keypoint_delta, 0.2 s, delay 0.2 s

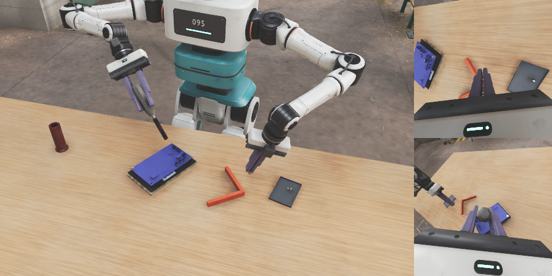R -190 638 936, 40 67 -63, -90 41 -14, 30. L 155 829 849, -27 94 18, 96 28 -1, 4. Base. Camera 893, 1 64 77, 100 -1 0

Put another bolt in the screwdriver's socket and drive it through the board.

R500499500473512496527488505 L418495521467493487487491512 B500500500
